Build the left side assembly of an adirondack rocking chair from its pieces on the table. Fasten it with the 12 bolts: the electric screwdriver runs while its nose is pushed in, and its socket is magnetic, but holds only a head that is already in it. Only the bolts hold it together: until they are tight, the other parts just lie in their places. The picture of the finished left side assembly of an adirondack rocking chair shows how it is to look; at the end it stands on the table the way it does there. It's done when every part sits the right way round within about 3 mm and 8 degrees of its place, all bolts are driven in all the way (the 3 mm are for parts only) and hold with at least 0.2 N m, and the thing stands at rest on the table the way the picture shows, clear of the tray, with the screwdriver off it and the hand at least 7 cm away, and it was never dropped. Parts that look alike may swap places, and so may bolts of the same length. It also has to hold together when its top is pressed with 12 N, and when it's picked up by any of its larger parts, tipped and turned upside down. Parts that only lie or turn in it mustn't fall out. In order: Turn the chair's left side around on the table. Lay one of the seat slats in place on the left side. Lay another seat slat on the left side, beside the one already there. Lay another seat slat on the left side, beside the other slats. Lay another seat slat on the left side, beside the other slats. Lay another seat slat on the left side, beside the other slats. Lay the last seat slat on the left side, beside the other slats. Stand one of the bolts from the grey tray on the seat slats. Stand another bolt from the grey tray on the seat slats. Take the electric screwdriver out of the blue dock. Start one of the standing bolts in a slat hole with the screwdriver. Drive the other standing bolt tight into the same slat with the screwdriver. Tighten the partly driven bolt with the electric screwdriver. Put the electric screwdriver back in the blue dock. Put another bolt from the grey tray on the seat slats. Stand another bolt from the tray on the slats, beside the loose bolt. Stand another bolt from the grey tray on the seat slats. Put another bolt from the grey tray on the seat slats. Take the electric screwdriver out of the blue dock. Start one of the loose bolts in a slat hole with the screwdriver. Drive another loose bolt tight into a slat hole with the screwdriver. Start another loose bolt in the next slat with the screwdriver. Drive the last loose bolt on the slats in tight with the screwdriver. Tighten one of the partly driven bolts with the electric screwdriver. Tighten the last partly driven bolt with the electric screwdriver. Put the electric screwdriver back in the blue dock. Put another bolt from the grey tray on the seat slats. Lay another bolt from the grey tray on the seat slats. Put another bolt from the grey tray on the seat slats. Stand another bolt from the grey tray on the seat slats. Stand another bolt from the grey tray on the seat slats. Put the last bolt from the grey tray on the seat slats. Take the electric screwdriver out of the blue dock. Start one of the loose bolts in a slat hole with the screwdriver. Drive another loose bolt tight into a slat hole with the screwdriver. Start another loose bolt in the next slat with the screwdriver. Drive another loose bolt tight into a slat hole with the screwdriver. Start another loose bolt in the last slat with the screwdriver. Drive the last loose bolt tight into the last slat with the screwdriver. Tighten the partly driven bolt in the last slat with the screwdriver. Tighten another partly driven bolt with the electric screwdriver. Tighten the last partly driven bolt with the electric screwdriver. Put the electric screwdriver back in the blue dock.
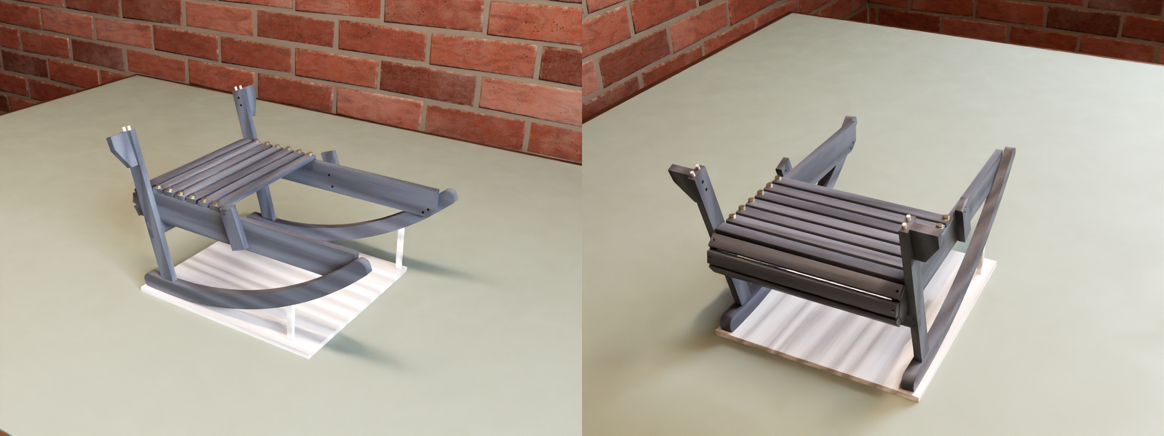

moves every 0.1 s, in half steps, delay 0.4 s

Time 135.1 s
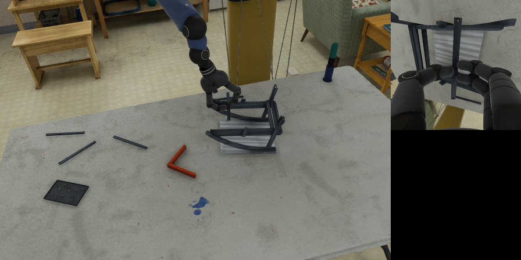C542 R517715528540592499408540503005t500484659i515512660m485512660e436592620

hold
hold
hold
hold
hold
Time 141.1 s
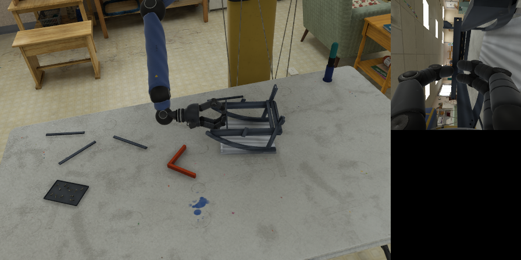C542 R515727528600500499500600501005t500484659i515512660m485512660e439652637

R501504501
R501502501
Rt500505497
R500500503
hold
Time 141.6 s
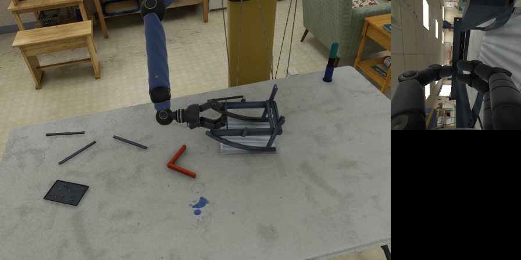C542 R515727528600500499500600501005t500484659i515511660m485512660e439653637

hold
hold
Rm500499499
hold
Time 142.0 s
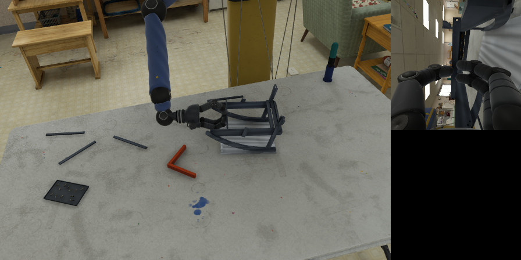C542 R516728528600499499501600501005t500483659i515510660m485511660e440653636

R500500503t500504498i500498499
Rt500501500i500499500m500499500
R502502504t500499500i500501500m500501500
Ri500502500m500502500
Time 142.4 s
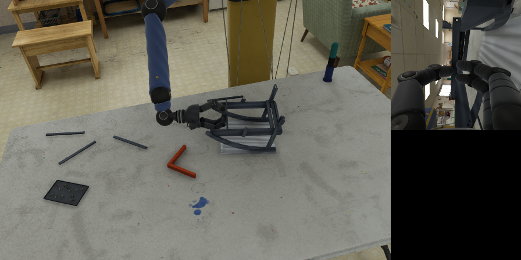C542 R516728528600499499501600501005t500483659i515510659m485510660e440653636

Rt500500499
R497498503500502500500
R496496504
R494496503
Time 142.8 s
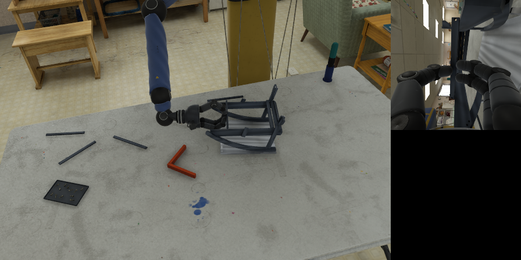C542 R516728528600500499500600501007t500481660i515510659m485510659e440653636

R496496502
R497496503
R494496503t500502498
R493496504
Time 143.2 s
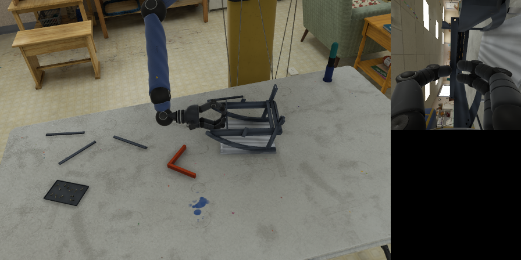C542 R515729528600499498501600501009t500480660i515512659m485512659e439654637

R492496503
R489496503
R487492502500500503500t500493500i500509500m500509500
R483490503500500506500i500512501m500512501
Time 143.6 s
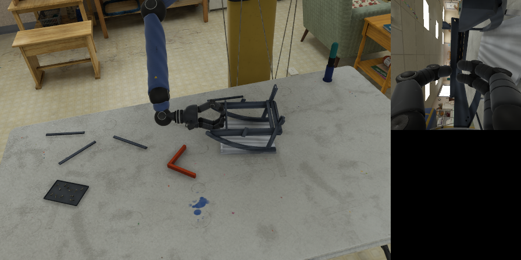C542 R513728528600499498501600501008t500481659i515512659m485512659e439654637

R482486502500498511500m500510501
R482480502501498520500
R483472500499500527500i500502500
R487472502498500534500
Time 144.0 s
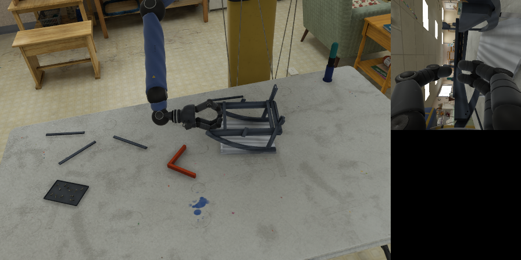C542 R511728528600501498499600501015t500479658i515516659m485516659e438653637

R490474502500500538500e477412481
R496478502501500540500
R500484503501498540500
R506488503500498538500
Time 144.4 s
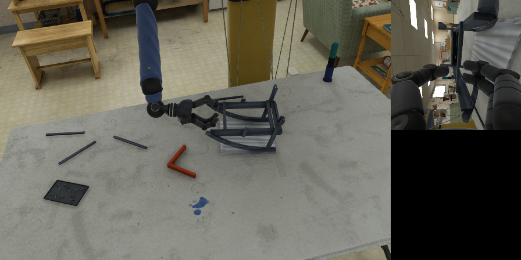C542 R507725528599516498484599502026t500475658i515523660m485523660e432641637

R511490503498498540500
R513490504500498541500
R511490503501498540500
R514490502501498540500
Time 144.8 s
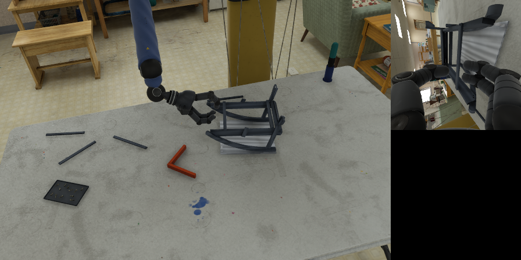C542 R505722528590543498457590502026t500475658i515524660m485524660e426622634

R516490504500498541500
R517492502500498541500
R516492501501500540500
R516492501500500538500
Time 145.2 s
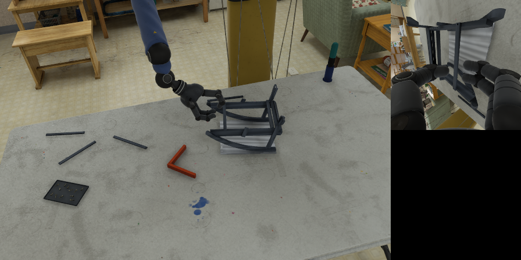C542 R507722528575566498434575502026t500475658i515524660m485524660e426608631

R517492502500498538500e543484461
R517494502501498540500
R517494502501500540500
R520494502500500541500
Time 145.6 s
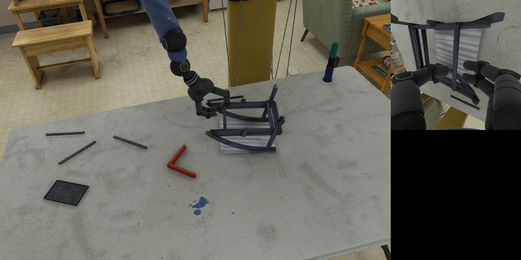C542 R509721528553585498415553503026t500475658i515524660m485524660e430599626

R520494502500500538500
R518494504500500535500
R513496504501500528500
R511496503501500520500
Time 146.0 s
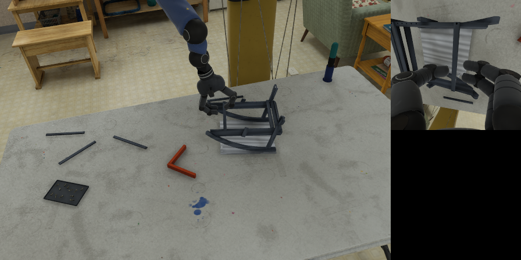C542 R511721528530595499405530502026t500475658i515524660m485524660e438594618

R509498503500500514500
hold
hold
hold
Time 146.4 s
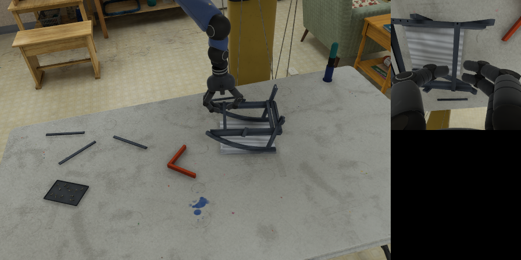C542 R513720528506600499400506502026t500475658i515524660m485524660e450589610

hold
hold
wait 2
R501496501
hold
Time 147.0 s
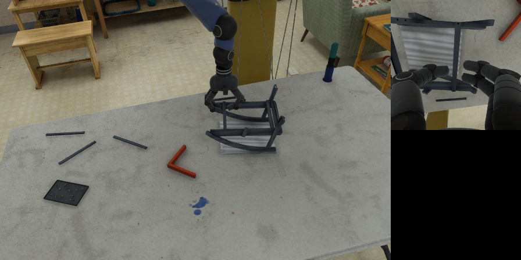C542 R514721528500600499400500502026t500475658i515524660m485524660e454589607

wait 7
R502500504
R502508504
R500516503
R499520501
R500520503
R502518504
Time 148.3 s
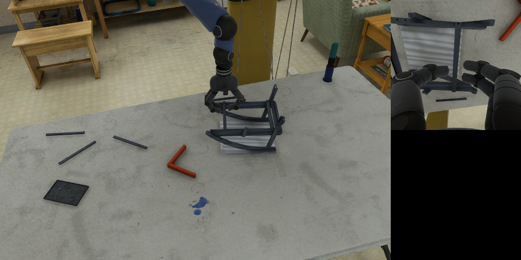C542 R514721528500600499400500502026t500475658i515524660m485524660e454589607

R500512503
R501504501
hold
R501498501
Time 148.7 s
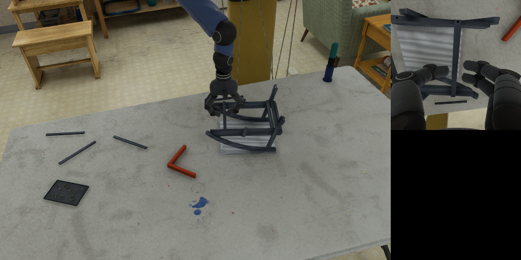C542 R514726528500600500400500502026t500475658i515524660m485524660e455591606

Rt500506500i500495500m500495500
hold
Ri500495500m500495500
Rt500503500i500495500m500495500
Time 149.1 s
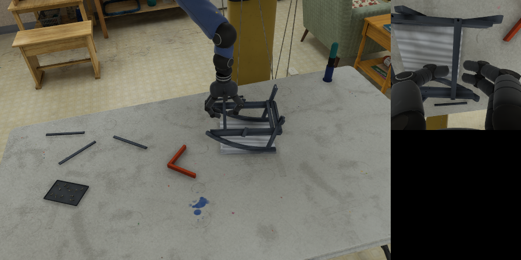C542 R514728528500600499400500502026t500475658i515524660m485524660e455593606

Ri500495500m500495500
Rt500503500i500495500m500495500
Rt500503500i500495500m500495500
Rt500504500i500495500m500495500
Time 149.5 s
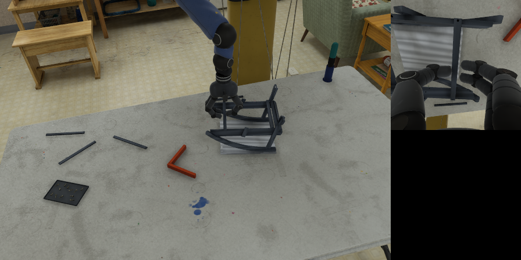C542 R513728528500600499400500502016t500480658i515519660m485519660e455593606

Rt500504500i500495500m500495500
Rt500500499i500499499m500499499
Rt500502498i500498498m500498498
hold
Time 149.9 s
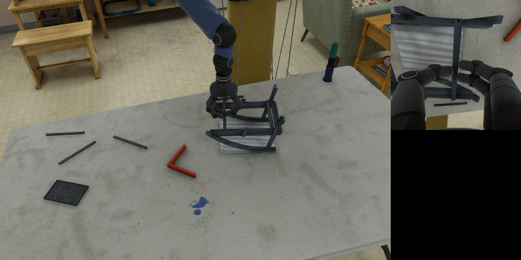C542 R513728528500600499400500502007t500483659i515513660m485513661e455593606

Rt500504498i500497499m500497499
hold
Rt500505498i500496499m500496499
Ri500496498m500496498
hold
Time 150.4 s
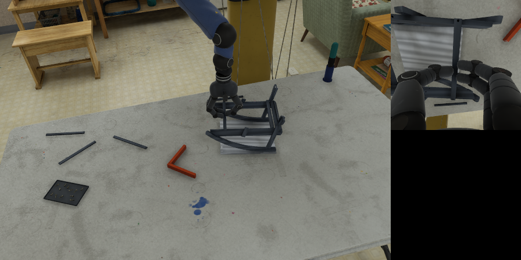C542 R513728528500600499400500502005t500484658i515512660m485512660e455593606

Rt500505497
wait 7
R502496504
R502492504
R509484503501500499500
R517474502500500497500
R530464503500500494500
R540456505500500492500
R558452503501500487500
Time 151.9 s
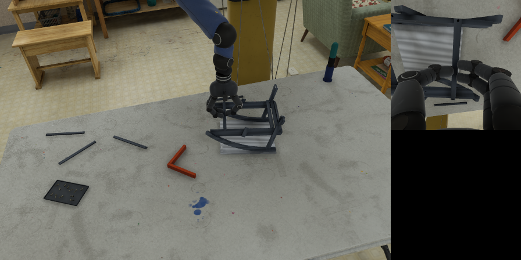C542 R513728528500600499400500502005t500484659i515511660m485511660e455592606

R572456499501500484500
R582466501501500484500e519498488
R585480503501500484500
R585500503501500484500
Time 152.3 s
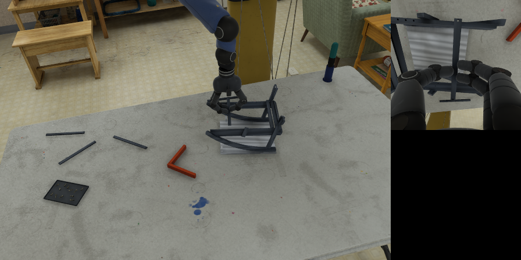C542 R519721528505600499400505502005t500484659i515511660m485511660e454590607

R581522502500500483500
R569534502501500484500
R554536501501500487500
R537526502498500490500
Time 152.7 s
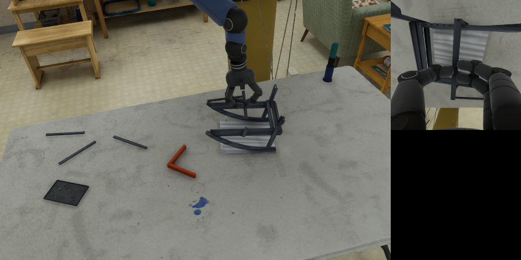C542 R537714528516599500401516502005t500484659i515511660m485511660e457589605

R524516504
R513504504
R506500503500500497500
hold
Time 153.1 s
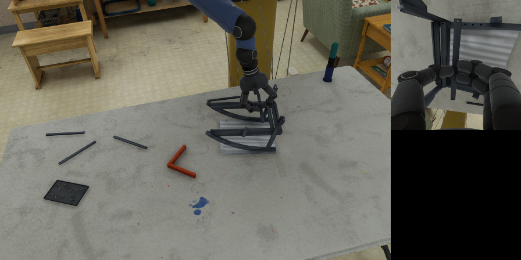C542 R551719527525597501403525503005t500484659i515511660m485511660e462596602

hold
R500496503
hold
hold
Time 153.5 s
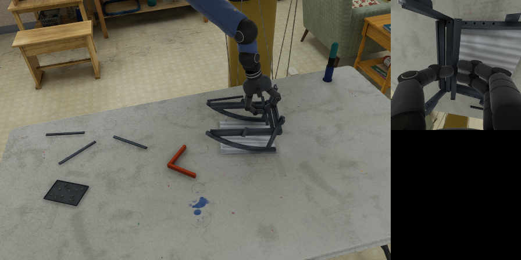C542 R555723527528596500404528502005t500484659i515511660m485511660e463598602

hold
hold
hold
hold
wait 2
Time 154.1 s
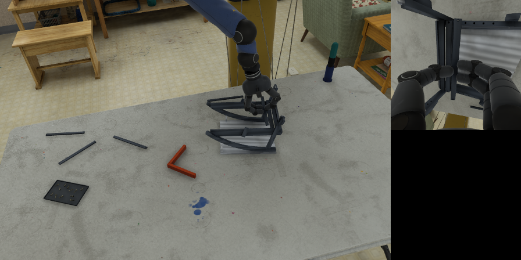C542 R555723527529596500404529502005t500484659i515511660m485511660e463598602

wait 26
R503496503499500501500
R503500503
R506504503
R507508501499500501500
R509510503
R507510504497502500500
R503508503
R501504501
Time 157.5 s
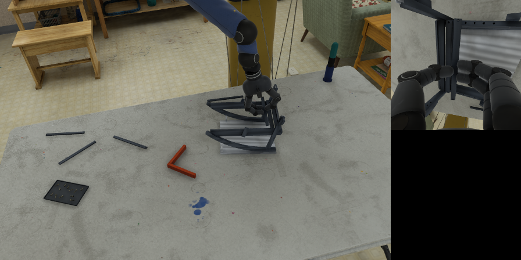C542 R555724527528596500404528502005t500484659i515511660m485511660e463599602

hold
hold
R502498504
hold
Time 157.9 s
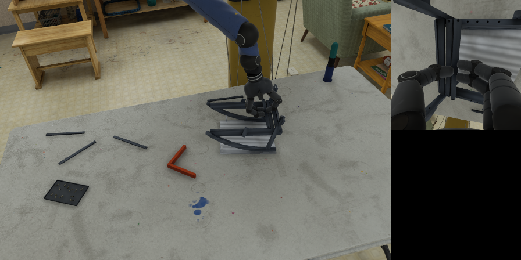C542 R557727527528596498404528503005t500484659i515511660m485511660e464600602

hold
hold
hold
Rt500503498i500498499m500498499
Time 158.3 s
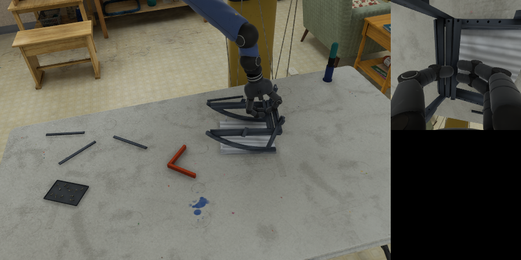C542 R557727527528596498404528503005t500484659i515511660m485511660e464601602

Rt500501500i500499500m500499500
Rt500499500i500501500m500501500
Rt500497500i500503500m500503500
hold
Rt500499500i500504500m500504500
hold
Rt500501500
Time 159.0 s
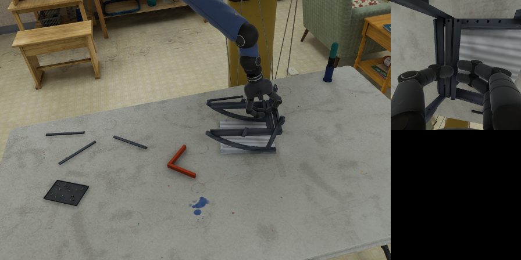C542 R557727527528596498404528503005t500484659i515512660m485512661e464601602

hold
hold
hold
hold
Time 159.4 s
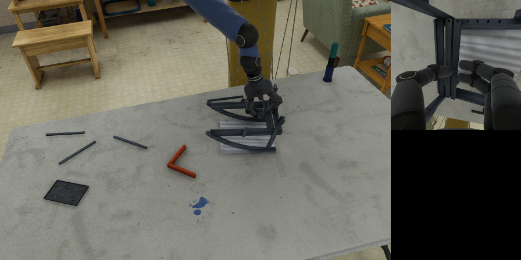C542 R557727527528596498404528503012t500482659i515516660m485516660e464601602

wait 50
R501496501
R500494503
R499488501
R497480503
R493476510500504503500
R489476520500508503500
R484478532500514503500
R477480544502522504500
R473486557503528506500e458494524
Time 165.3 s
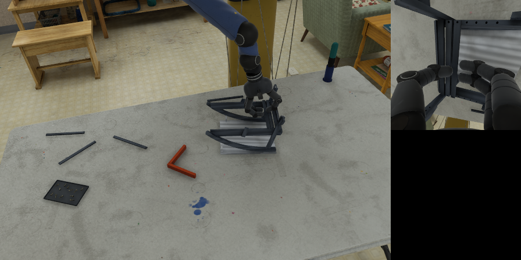C542 R556725527528596498404528503012t500482659i515516660m485516660e463600602

R471492566503532506500
R471496572502534507500
R474494571502534507500t500497500i500503500m500503500
R471500574504536507500t500493500i500507500m500507500
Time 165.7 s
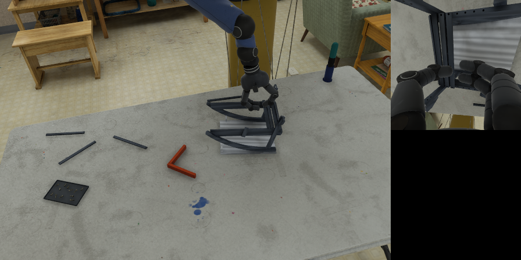C542 R552721533525597495404526513012t500482659i515516660m485516660e456598606

R469500573504536507500
R471500572504534507500e471500522
R471498572506534505500
R474502571506536505500
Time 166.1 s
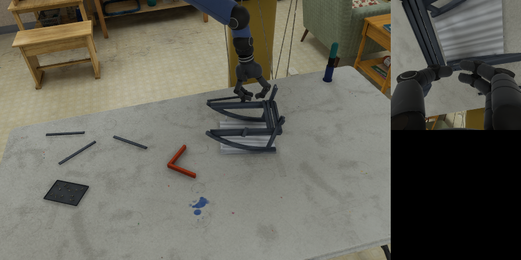C542 R546720548519598491410521537013t500482659i515517660m485517660e446597612

R474512569506536505500
R475516562506536505500
R478526559507534504500e490512510
R477536556507534504500
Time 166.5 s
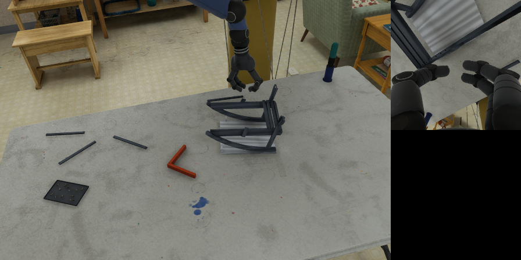C542 R539720563513599489423517561025t500475659i515523661m485523661e439597618

R476542552507536504500
R476550552507536504500
R480550550507534504500
R482550549507534504500
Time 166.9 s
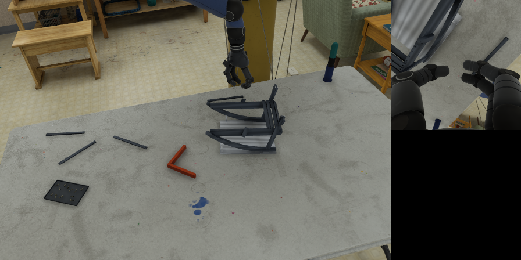C542 R534725577507599491442512580025t500475659i515523661m485523661e435600621

R483546544506532503500
R486540541504528501500e495518509
R488530536504522501500
R492518526503514503500
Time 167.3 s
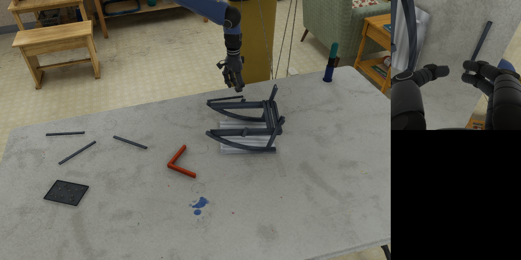C542 R528736588503600495466506594025t500475659i515523661m485523661e434606623

R493512519501510501500
R497506509
hold
hold
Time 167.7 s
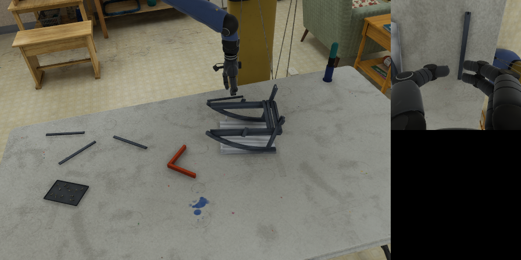C542 R525745596501600498486502599025t500475659i515523661m485523661e433610624

hold
hold
hold
hold
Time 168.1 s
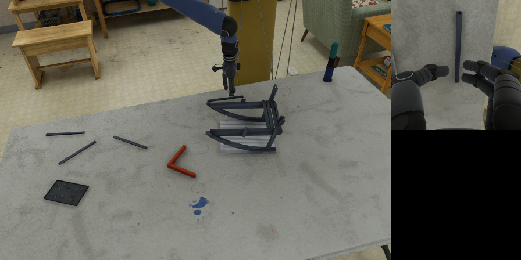C542 R524748598500600499491501600025t500475659i515523661m485523661e433611625

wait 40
R500500503
R496504504
R490512505500498500500
R482522505500496500500
R479530505
R482530505499498499500
R487526505499496501500
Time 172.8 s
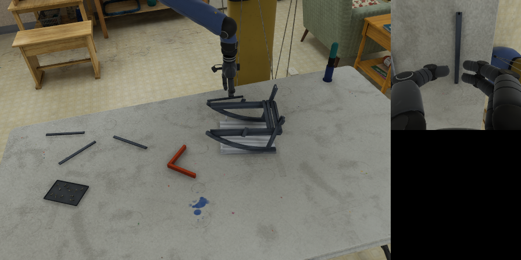C542 R523749598500600499490501600025t500475659i515523661m485523661e432611625

R494520503
R500514503
R500508503
R500502503
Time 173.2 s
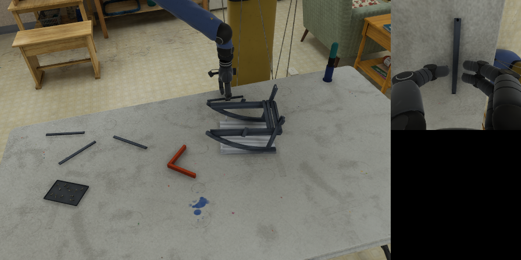C542 R518756599500600499488501599025t500475659i515523661m485523661e430614628

hold
Rt500506500i500495500m500495500
Rt500507500i500494500m500494500
hold
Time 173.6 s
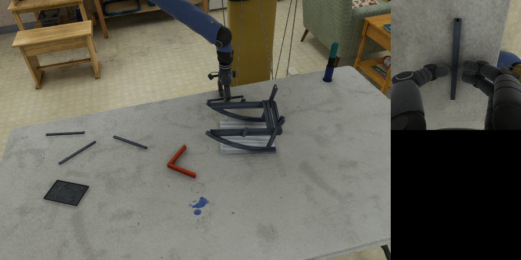C542 R518759599499600499487501599025t500475659i515523661m485523661e431616627

Rt500503500i500494500m500494500
Rt500502500i500494500m500494500
Rt500503500i500494500m500494500
Rt500498500i500494500m500494500
Ri500494500m500494500
